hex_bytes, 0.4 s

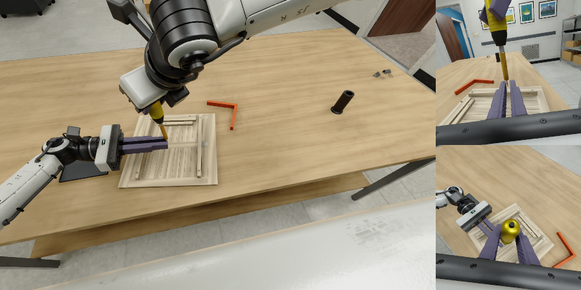R -154 289 320, -46 78 42, 67 0 74, 32. L -161 433 312, 97 14 21, 21 0 -98, 9. Base. Head -12 55. Camera 541, 0 82 57, 100 0 0

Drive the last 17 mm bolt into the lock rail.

8178588408007F6812FFF7ED7FD639800800800F35800800800800800
